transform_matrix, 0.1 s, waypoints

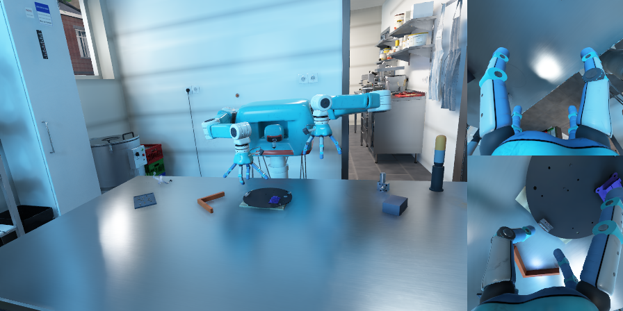R 566 -45 90, -1 1 -100, 100 -7 -1, 46, tips 0 -30 123, 96 0 109, 0 30 123, -96 0 108. L 418 269 169, 0 0 -100, 0 -100 0, 126, tips 0 73 123, 73 0 123, 0 -73 123, -73 0 123. Base. Camera 1633 291 483, -91 -32 -24, -31 95 -9
right matrix: 0.070 0.997 -0.009 0.566 0.997 -0.070 0.007 -0.045 0.006 -0.009 -1.000 0.090; gripper: 0.046; thumb: 0.000 -0.030 0.123; index: 0.096 0.000 0.109; middle: 0.000 0.030 0.123; ring: -0.096 0.000 0.108
left matrix: 1.000 -0.002 0.002 0.418 -0.002 -1.000 0.000 0.269 0.002 0.000 -1.000 0.169; gripper: 0.126; thumb: 0.000 0.073 0.123; index: 0.073 0.000 0.123; middle: 0.000 -0.073 0.123; ring: -0.073 0.000 0.123
base: 0.000 0.000 0.000

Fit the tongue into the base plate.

right matrix: 0.070 0.998 -0.006 0.566 0.998 -0.070 0.002 -0.045 0.001 -0.006 -1.000 0.091; index: 0.096 0.000 0.108
left matrix: 1.000 -0.002 0.001 0.418 -0.002 -1.000 0.001 0.269 0.001 -0.001 -1.000 0.170
base: 0.000 0.000 -0.001
